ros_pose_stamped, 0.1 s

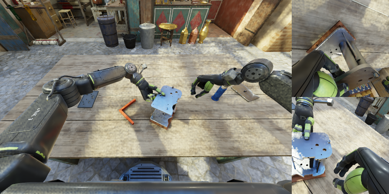R 442 -249 183, -13 25 -96, 89 45 -1, 8, tips 15 35 124, 24 58 125, 6 59 125, -10 41 66, -21 39 59. L 450 -92 150, -54 -84 6, 5 3 100, 2, tips 16 -31 123, 24 -46 124, 6 -48 123, -10 -43 56, -22 -42 51. Base. Head 0 50. Camera 100 -2 568, 64 0 -77, 0 -100 0
right_pose: {position: {x: 0.4424, y: -0.2495, z: 0.1829}, orientation: {x: -0.520, y: -0.842, z: -0.073, w: 0.124}}
right_gripper: {position: 0.0081}
right_thumb: {thumb_x: 0.0150, thumb_y: 0.0352, thumb_z: 0.1243}
right_index: {index_x: 0.0236, index_y: 0.0580, index_z: 0.1253}
right_middle: {middle_x: 0.0064, middle_y: 0.0586, middle_z: 0.1252}
right_ring: {ring_x: -0.0101, ring_y: 0.0406, ring_z: 0.0656}
right_little: {little_x: -0.0210, little_y: 0.0392, little_z: 0.0593}
left_pose: {position: {x: 0.4496, y: -0.0918, z: 0.1504}, orientation: {x: 0.661, y: -0.185, z: -0.215, w: 0.695}}
left_gripper: {position: 0.0018}
left_thumb: {thumb_x: 0.0157, thumb_y: -0.0305, thumb_z: 0.1235}
left_index: {index_x: 0.0235, index_y: -0.0463, index_z: 0.1244}
left_middle: {middle_x: 0.0060, middle_y: -0.0483, middle_z: 0.1230}
left_ring: {ring_x: -0.0101, ring_y: -0.0425, ring_z: 0.0560}
left_little: {little_x: -0.0216, little_y: -0.0418, little_z: 0.0513}
base: {forward: 0.0000, left: 0.0000, turn_left: 0.000}
head: {pan: 0.001, tilt: 0.872}

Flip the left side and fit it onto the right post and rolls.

right_pose: {position: {x: 0.4422, y: -0.2492, z: 0.1831}, orientation: {x: -0.520, y: -0.842, z: -0.073, w: 0.123}}
right_gripper: {position: 0.0083}
right_thumb: {thumb_x: 0.0147, thumb_y: 0.0347, thumb_z: 0.1240}
right_index: {index_x: 0.0236, index_y: 0.0583, index_z: 0.1258}
right_middle: {middle_x: 0.0068, middle_y: 0.0584, middle_z: 0.1260}
right_ring: {ring_x: -0.0102, ring_y: 0.0407, ring_z: 0.0653}
right_little: {little_x: -0.0208, little_y: 0.0393, little_z: 0.0590}
left_pose: {position: {x: 0.4487, y: -0.0907, z: 0.1484}, orientation: {x: 0.659, y: -0.188, z: -0.211, w: 0.697}}
left_gripper: {position: 0.0000}
left_thumb: {thumb_x: 0.0214, thumb_y: -0.0615, thumb_z: 0.1104}
left_index: {index_x: 0.0170, index_y: -0.0286, index_z: 0.1150}
left_middle: {middle_x: 0.0044, middle_y: -0.0362, middle_z: 0.1150}
left_ring: {ring_x: -0.0102, ring_y: -0.0428, ring_z: 0.0558}
left_little: {little_x: -0.0210, little_y: -0.0414, little_z: 0.0515}
base: {forward: 0.0001, left: 0.0000, turn_left: 0.000}
